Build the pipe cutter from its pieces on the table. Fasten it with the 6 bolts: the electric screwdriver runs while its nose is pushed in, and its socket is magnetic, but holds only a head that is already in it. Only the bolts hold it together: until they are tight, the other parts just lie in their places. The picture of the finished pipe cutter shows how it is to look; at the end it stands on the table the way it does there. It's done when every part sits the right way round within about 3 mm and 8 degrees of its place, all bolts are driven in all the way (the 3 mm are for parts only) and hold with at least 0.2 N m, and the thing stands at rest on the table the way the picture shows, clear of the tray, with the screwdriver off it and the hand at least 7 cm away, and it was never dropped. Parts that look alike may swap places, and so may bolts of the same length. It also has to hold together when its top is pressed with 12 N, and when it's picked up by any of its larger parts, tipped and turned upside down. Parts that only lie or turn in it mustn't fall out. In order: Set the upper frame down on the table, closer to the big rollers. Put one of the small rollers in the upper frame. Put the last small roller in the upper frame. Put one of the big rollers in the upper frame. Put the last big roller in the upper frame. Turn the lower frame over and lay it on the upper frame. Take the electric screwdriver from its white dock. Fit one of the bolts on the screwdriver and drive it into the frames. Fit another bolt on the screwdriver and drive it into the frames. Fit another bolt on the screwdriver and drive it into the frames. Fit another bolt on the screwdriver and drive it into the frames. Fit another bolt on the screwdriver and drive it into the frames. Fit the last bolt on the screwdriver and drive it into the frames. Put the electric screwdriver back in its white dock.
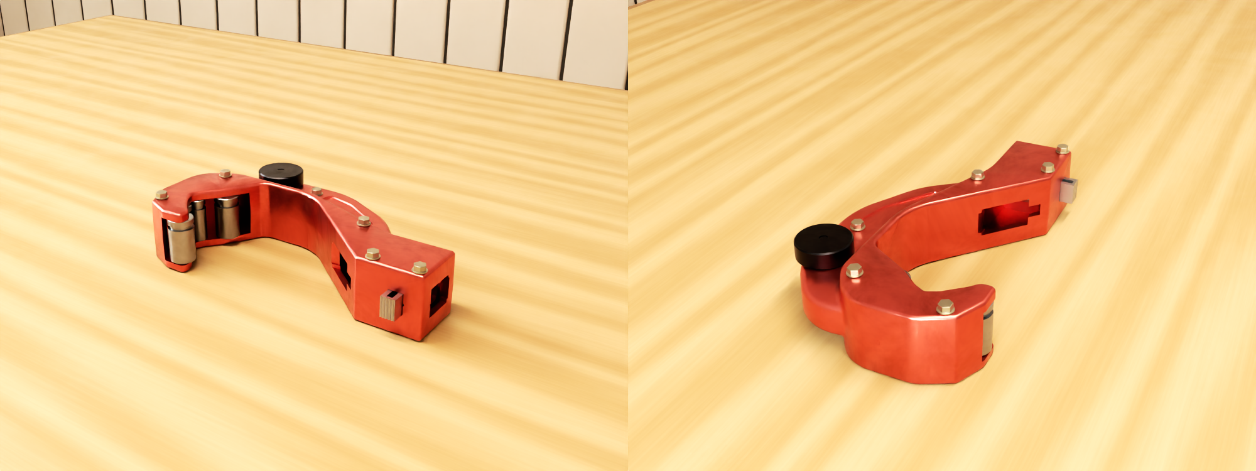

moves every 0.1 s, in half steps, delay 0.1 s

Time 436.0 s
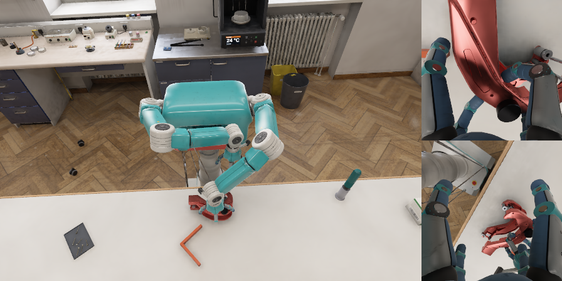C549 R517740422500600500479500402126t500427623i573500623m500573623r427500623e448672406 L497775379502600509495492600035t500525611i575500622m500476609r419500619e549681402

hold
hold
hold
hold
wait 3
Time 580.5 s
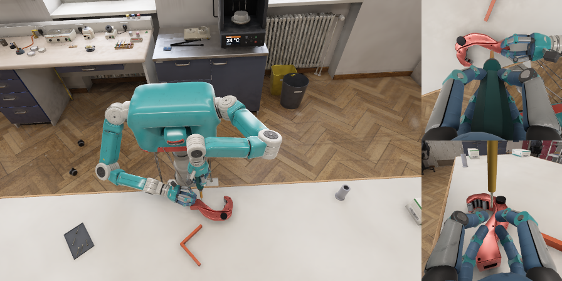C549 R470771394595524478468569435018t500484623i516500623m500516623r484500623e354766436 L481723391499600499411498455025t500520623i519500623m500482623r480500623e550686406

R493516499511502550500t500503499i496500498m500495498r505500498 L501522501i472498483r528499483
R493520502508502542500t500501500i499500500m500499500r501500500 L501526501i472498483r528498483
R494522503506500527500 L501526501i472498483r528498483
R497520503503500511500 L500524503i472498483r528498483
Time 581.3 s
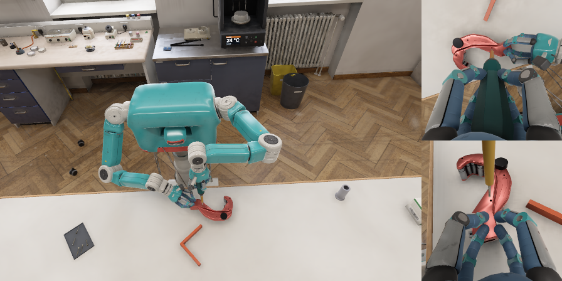C549 R467779394580557480444558441015t500486623i514500623m500514623r486500623e360764431 L481733391499600499411498455025t500520623i519500623m500482623r480500623e551691406

Li472498483r528498483
Li472498483r528498483
Li472498483r528498483
Li472498483r528498483
Li472498483r528498483
Li472498483r528498483
Li472498483r528498483
Li472498483r528498483
Li472498483r528498483
Li472498483r528498483
Li472498483r528498483
Li472498483r528498483
Li472498483r528498483
Li472498483r528498483
Li472498483r528498483
Li472498483r528498483
Li472498483r528498483
Li472498483r528498483
Li472498483r528498483
L500496503i472498483r528498483
L500500500i472498483r528498483
L500504500i472498483r528498483
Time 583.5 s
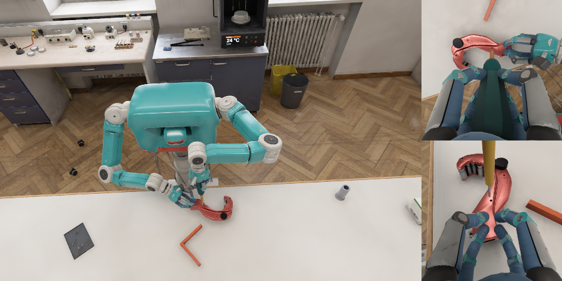C549 R467779394580557480444558441015t500486623i514500623m500514623r486500623e360764431 L481733391499600499411498455025t500520623i519500623m500482623r480500623e551691406

L500504500i472498483r528498483
L500502500i472498483r528498483
L500500500i472498483r528498483
L500498503i472498483r528498483
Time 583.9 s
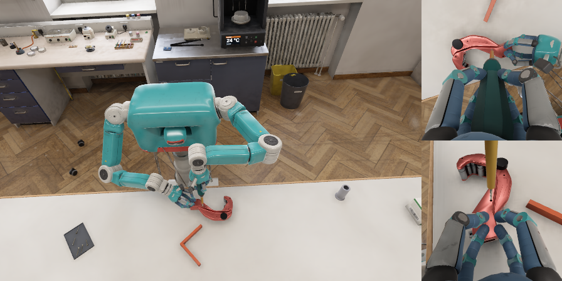C549 R467779394580557480444558441015t500486623i514500623m500514623r486500623e360764431 L481735390499600499411498455025t500520623i519500623m500482623r480500623e552692406

Li472498483r528498483
Li472498483r528498483
Lt500481490i472498483r528498483
Li472498483r528498483
Li472498483r528498483
Li472498483r528498483
Li472498483r528498483
Li472498483m500527484r528498483
Li472498483r528498483
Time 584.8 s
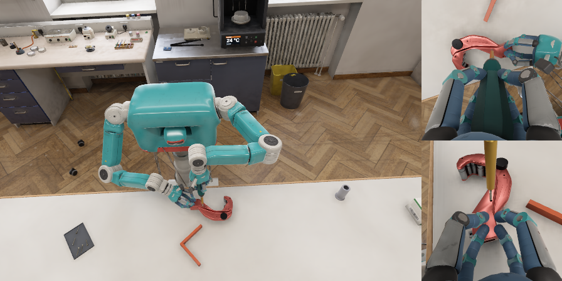C549 R467779394580557480444558441015t500486623i514500623m500514623r486500623e360764431 L481736391499600499411498455025t500520623i519500623m500481623r480500623e552693406

Li472498483r528498483
Li472498482m500527483r528498483
Li472498482r528498483
Li472498482r528498483
Li472498482r528498483
Li472498482r528498483
L499494501i472498482r528498483
L497496500i472498482r528498483
L499498501i472498482r528498483
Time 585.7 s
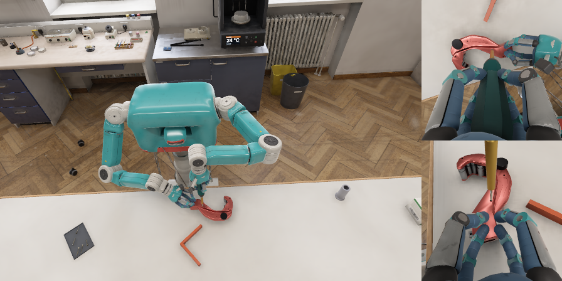C549 R467779394580557480444558441015t500486623i514500623m500514623r486500623e360764431 L481736391499600499411498455025t500520623i519500623m500481623r480500623e552693406

L500498503i472498482r528498483
L500498503i472498482r528498483
L501498501i472498482r528498483
Li472498482r528498483
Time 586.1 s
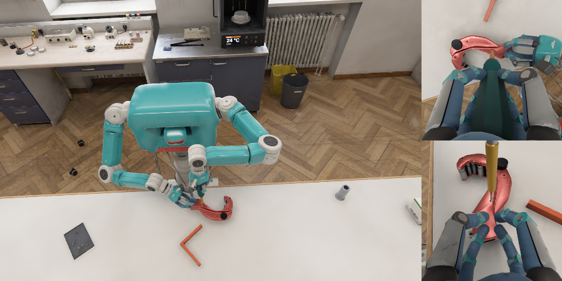C549 R467779394580557480444558441015t500486623i514500623m500514623r486500623e360764431 L481736390499600499411498455025t500520623i519500623m500481623r480500623e551693406

L499494501i472498483r528498483
Li472498483r528498483
Li472498482r528498483
Li472498482r528498483
Li472498482r528498483
Li472498483r528498483
Li472498483r528498483
Li472498482r528498483
Li472498482r528498483
L501492501i472498482r528498483
Li472498483r528498483
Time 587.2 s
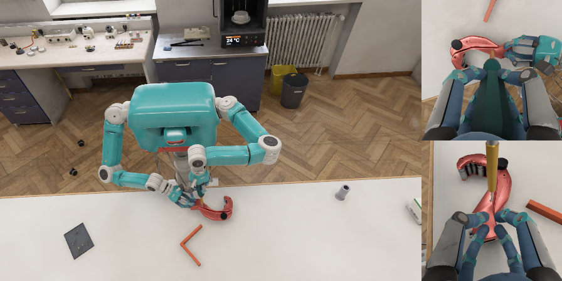C549 R467779394580557480444558441015t500486623i514500623m500514623r486500623e360764431 L481736390499600499411498455025t500520623i519500623m500481623r480500623e551693406

L500490503i472498483r528498483
L500490503i472498483r528498483
Li472498482r528498483
Li472498482r528498483
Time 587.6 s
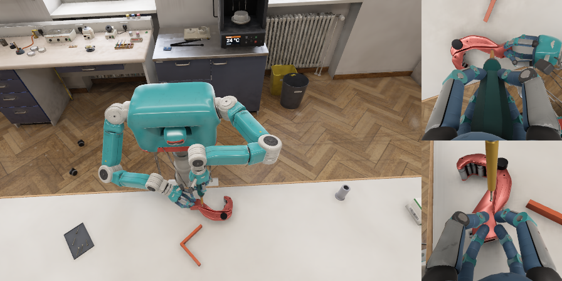C549 R467779394580557480444558441015t500486623i514500623m500514623r486500623e360764431 L481736390499600499411498455025t500520623i519500623m500481623r480500623e551693406

L500494503i472498483r528498483
Li472498483r528498483
Li472498483r528498483
Li472498482r528498483
Li472498482r528498483
Li472498483r528498483
Li472498483r528498483
Li472498483r528498483
Li472498482r528498483
Li472498482r528498483
Li472498483r528498483
Li472498483r528498483
L500496503i472498483r528498483
L500498503i472498482r528498483
Li472498483r528498483
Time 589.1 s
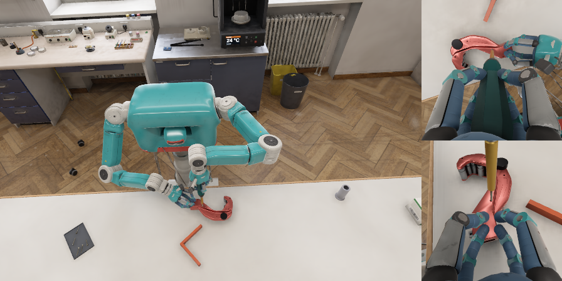C549 R467779394580557480444558441015t500486623i514500623m500514623r486500623e360764431 L481736391499600499411498455025t500520623i519500623m500481623r480500623e552693406

L500496503i472498483r528498483
L500498503i472498483r528498483
Li472498482r528498483
L501498501i472498483r528498483
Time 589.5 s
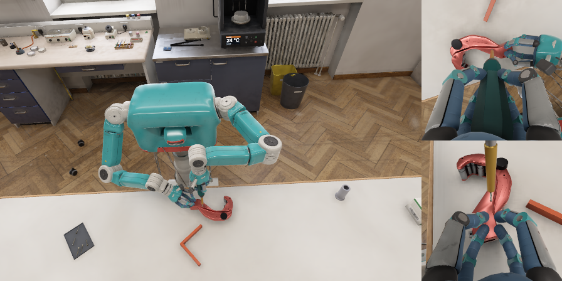C549 R467779394580557480444558441015t500486623i514500623m500514623r486500623e360764431 L481737391499600499411498455025t500520623i519500623m500481623r480500623e552693406

L499498501i472498483r528498483
L499500501i472498483r528498483
L499500504i472498483r528498483
L499502504i472498482r528498483
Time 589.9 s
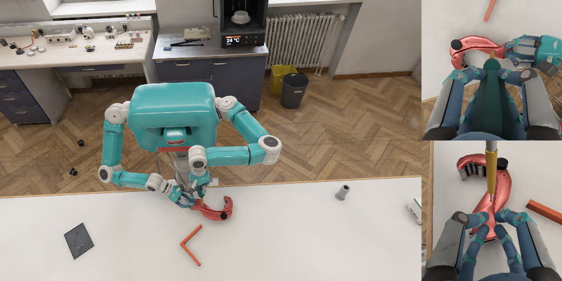C549 R467779394580557480444558441015t500486623i514500623m500514623r486500623e360764431 L481738391499600499411498455025t500520623i519500623m500481623r480500623e552694406

L500504503i472498483r528498483
L500504500i472498483r528498483
L500504500i472498483r528498483
L499504501i472498483r528498483
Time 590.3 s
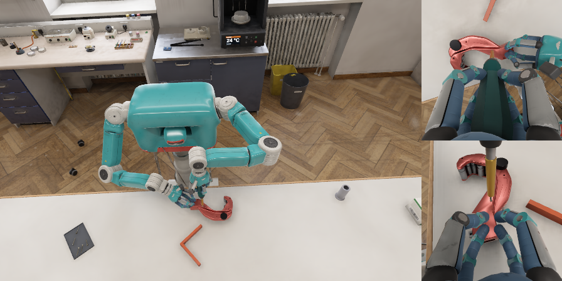C549 R467779394580557480444558441015t500486623i514500623m500514623r486500623e360764431 L481740391499600499411498455025t500520623i519500623m500481623r480500623e552695406

L500504503i472498482r528498483
L500504503i472498482r528498483
L500504503i472498483r528498483
L500504503i472498483r528498483
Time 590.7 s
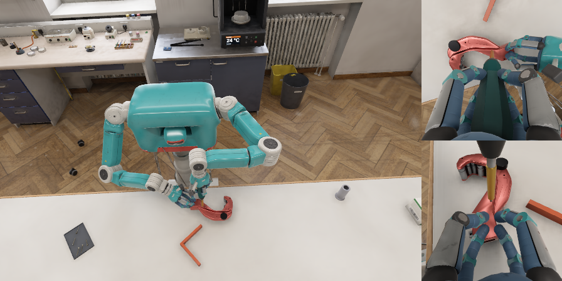C549 R467779394580557480444558441015t500486623i514500623m500514623r486500623e360764431 L481742391499600499411498455025t500520623i519500623m500481623r480500623e552696406

L500502503i472498483r528498483
L501494501i472498482r528498483
Li472498482r528498483
Li472498483r528498483
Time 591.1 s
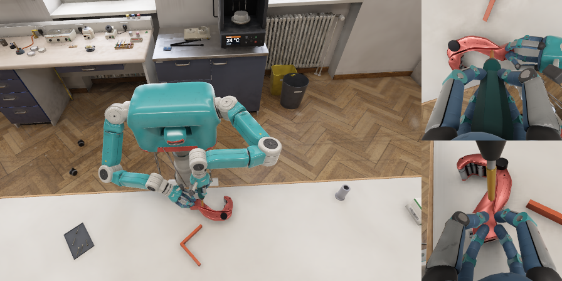C549 R467779394580557480444558441015t500486623i514500623m500514623r486500623e360764431 L481743391499600499411498455025t500520623i519500623m500481623r480500623e552697406

Li472498483r528498483
Li472498482r528498483
Li472498482r528498483
Li472498482r528498483
Li472498483r528498483
L500498503i472498483r528498483
L500504503i472498482r528498483
L500508503i472498482r528498483
L499508501i472498482r528498483
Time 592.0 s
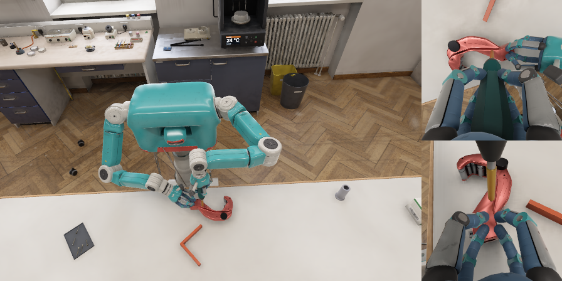C549 R467779394580557480444558441015t500486623i514500623m500514623r486500623e360764431 L481743391499600498411498455025t500520623i519500623m500481623r480500623e552697406

Li472498483r528498483
Li472498483r528498483
Li472498483r528498483
L501504501i472498483r528498483
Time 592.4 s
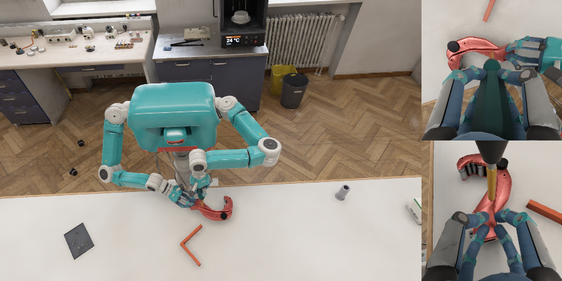C549 R467779394580557480444558441015t500486623i514500623m500514623r486500623e360764431 L481744391499600498411498455025t500520623i519500623m500481623r480500623e552697406

Li472498483r528498483
Li472498483r528498483
L500504503i472498483r528498483
Li472498483r528498483
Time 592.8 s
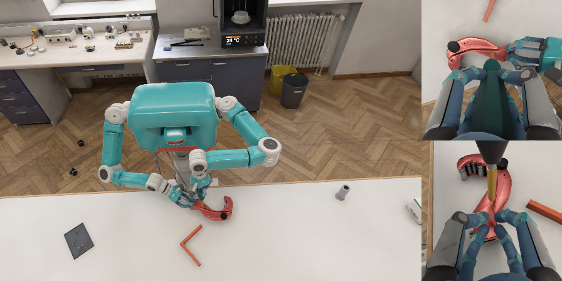C549 R467779394580557480444558441015t500486623i514500623m500514623r486500623e360764431 L481744391499600498411498455025t500520623i519500623m500481623r480500623e552697406

Li472498483r528498483
Li472498483r528498483
L500504503i472498483r528498483
Li472498483r528498483
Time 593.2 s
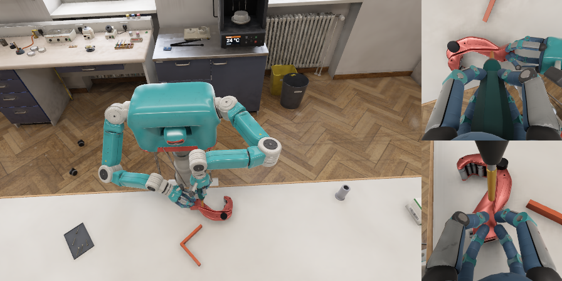C549 R467779394580557480444558441015t500486623i514500623m500514623r486500623e360764431 L481744391499600498411498455025t500520623i519500623m500481623r480500623e552697406

Li472498483r528498483
L501504501i472498483r528498483
Li472498483r528498483
L500504503i472498483r528498483
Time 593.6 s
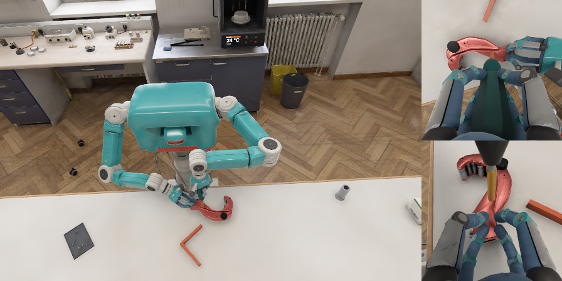C549 R467779394580557480444558441015t500486623i514500623m500514623r486500623e360764431 L481744391499600498411498455025t500520623i519500623m500481623r480500623e552697406

L500504503i472497483r528498483
Li472497483r528498483
L501506501i472497483r528497483
Lt500481489i472497483r528497483
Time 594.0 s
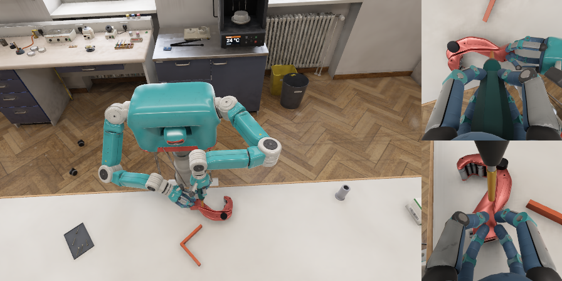C549 R467779394580557480444558441015t500486623i514500623m500514623r486500623e360764431 L481744391499600498411498455025t500520623i519500623m500481623r480500623e552698406

L500504503i472497483r528497483
Li472497483r528497483
Li472497484r528497484
Li472497484r528497484
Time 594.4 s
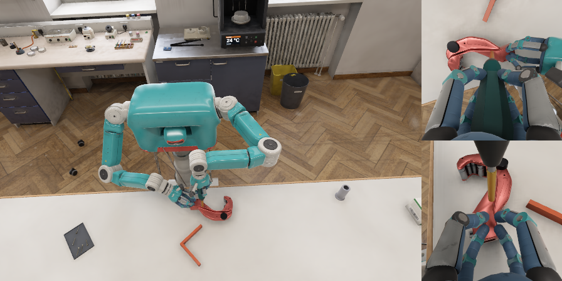C549 R467779394580557480444558441015t500486623i514500623m500514623r486500623e360764431 L481744391499600498411498455025t500520622i519500623m500481623r480500623e552698406

L500504503i472497484r528497484
Li472497483r528497483
Li472497483r528497483
L500504503i472497483r528497483
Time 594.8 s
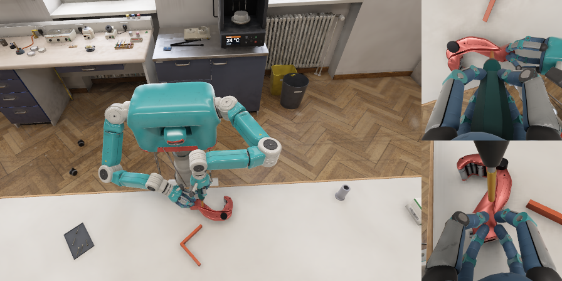C549 R467779394580557480444558441015t500486623i514500623m500514623r486500623e360764431 L481745391499600498411498455025t500520622i519500623m500481623r480500623e552698406

Li472497483r528497483
L501506501i472497483r528497483
Li472497483r528497483
Li472497483r528497483
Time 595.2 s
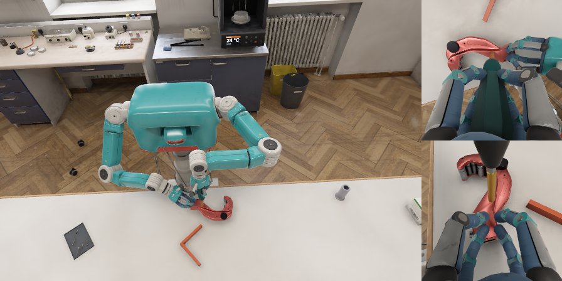C549 R467779394580557480444558441015t500486623i514500623m500514623r486500623e360764431 L481745391499600498411498455025t500519622i519500623m500481623r480500623e552698406

Li472497483r528497483
Li472497483r528497483
Li472497483r528497483
L500504503i472497483r528497483
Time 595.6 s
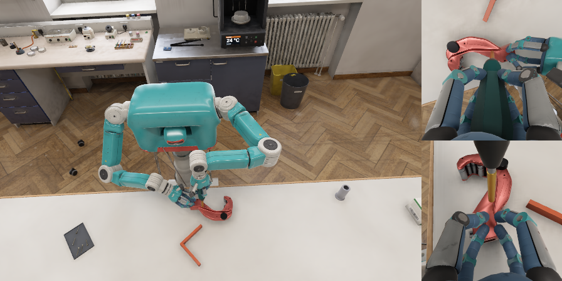C549 R467779394580557480444558441015t500486623i514500623m500514623r486500623e360764431 L481745391499600498411498455025t500520622i519500623m500481623r480500623e552698406

Li472497483r528497483
Li472497483r528497483
Li472497483r528497483
Li472497483r528497483
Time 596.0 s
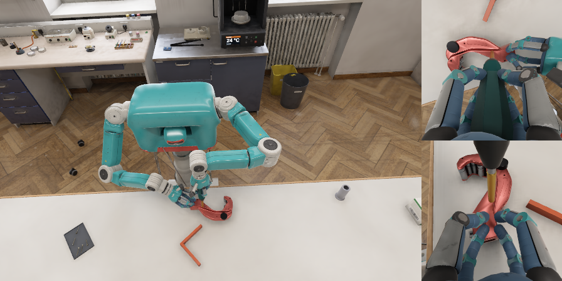C549 R467779394580557480444558441015t500486623i514500623m500514623r486500623e360764431 L481745391499600498411498455025t500520622i519500623m500481623r480500623e552698406

Li472497483r528497483
Li472497483r528497483
Li472497483r528497483
L500504503i472497483r528497483e497532500
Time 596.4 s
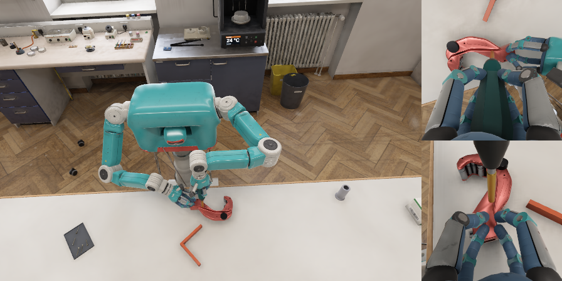C549 R467779394580557480444558441015t500486623i514500623m500514623r486500623e360764431 L481745391499600498411498455025t500520622i519500623m500481623r480500623e552698406

Li472497483r528497483
R501500501 Li472497483r528497483
R499504501 Li472497483r528497483
R499506501 Li472497483r528497483
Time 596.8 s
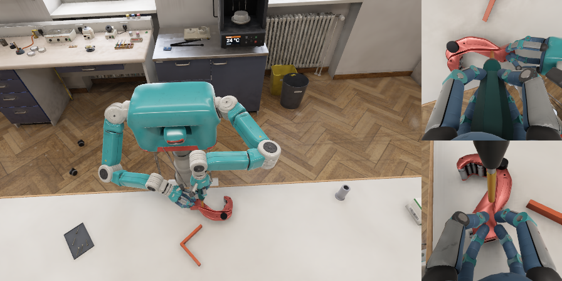C549 R467779394580557480444558441015t500486623i514500623m500514623r486500623e360764431 L481745391499600498411498455025t500520622i519500623m500481623r480500623e552702406

R500508500 L501504501i472497483r528497483
R500510500r497500501 Li472497483r528497483
Rr496500501 Li472497483r528497483
R501508501m500502501 L500506500i472497483r528497483
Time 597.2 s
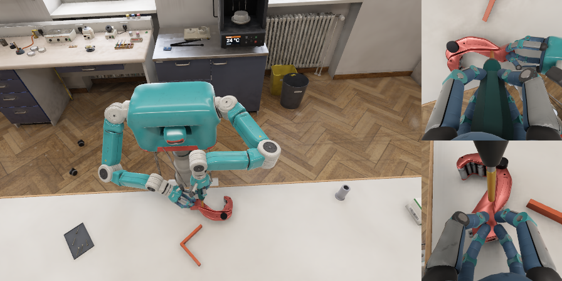C549 R467780394580557480444558441014t500486623i514500623m500513622r489500622e359764432 L481745391499600498411498455025t500520622i519500623m500481623r480500623e552702406

Rr494500502 Li472497483r528497483
Rr493500502 Li472497483r528497483
Rm500503501 Lt500481490i472497483r528497483
Rr492500503 Li472497483r528497483
Rr491500503e497500494 Li472497483r528497483
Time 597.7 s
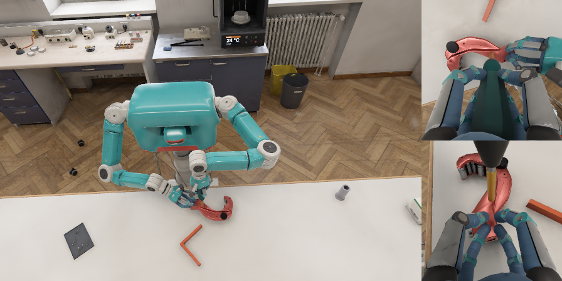C549 R467780394580557480444558441014t500486623i514500623m500513622r489500621e360764432 L481745391499600498411498455025t500520622i519500623m500481623r480500623e552702406

Rm500504502r491500504 Li472497483r528497483
Rr490500504 Li472497483r528497483
R501506501r489500504 Li472497483r528497483
Rm500504502 Li472497483r528497483
Rm500504502r489500504 Li472497483r528497483
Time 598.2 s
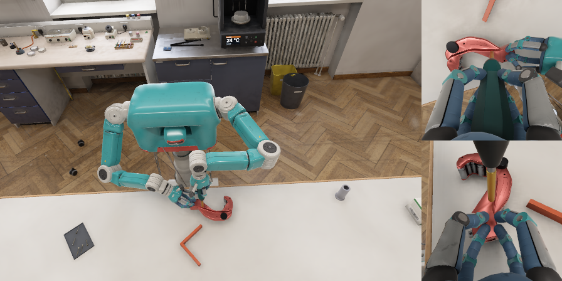C549 R467779394580557480444558441015t500486623i514500623m500514623r488500622e359763430 L481745391499600498411498455025t500520622i519500623m500481623r480500623e552702406

Rm500504502r488500504 Li472497483r528497483
Li472497483r528497483
Rm500504501 Li472497483r528497483
Rr488500503 Li472497483r528497483
R500506503 Li472497483r528497483
Rr487500503 Li472497483r528497483
Rr487500504 L501504501i472497483r528497483
Li472497483r528497483
Rr486500504 Li472497483r528497483
Rm500502501 Li472497483r528497483
Li472497483r528497483
Rr486500504 Li472497483r528497483
Rm500501501 Li472497483r528497483
Li472497483r528497483
Rr486500504 Li472497483r528497483
Li472497483r528497483
Rm500501500r485500504 Li472497483r528497483
Rm500501500 Li472497483r528497483
Rm500500499 Li472497483r528497483
Li472497483r528497483
Rm500499500 Lt500482490i472497483r528497483
Rm500499500 Li472497483r528497483
Li472497483r528497483
Li472497483r528497483
Rr484500504 Li472497483r528497483
Li472497483r528497483
Li472497483r528497483
Li472497483r528497483
Li472497483r528497483
Li472497483r528497483
Li472497483r528497483
Li472497483r528497483
Rr483500504 Li472497483r528497483
Li472497483r528497483
Li472497483r528497483
Li472497483r528497483
Li472497483r528497483
Li472497483r528497483
Li472497483r528497483
Rr483500504 Li472497483r528497483
Li472497483r528497483
Li472497483r528497483
Rr482500504 Li472497483r528497483
Li472497483r528497483
Li472497483r528497483
Li472497483r528497483
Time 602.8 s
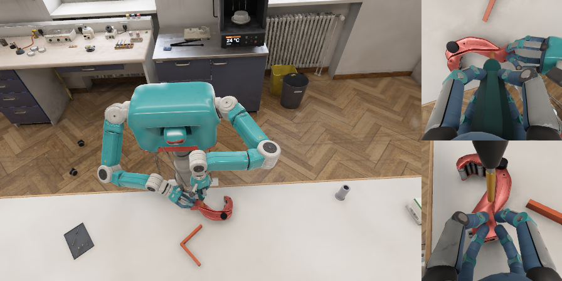C549 R467779394580557480444558441016t500486623i514500623m500515623r486500623e359763430 L481745391499600498411498455025t500520622i519500623m500481623r480500623e552702406

R500508503 Li472497483r528497483
Li472497483r528497483
Li472497483r528497483
R500506503 Li472497483r528497483
Li472497483r528497483
Li472497483r528497483
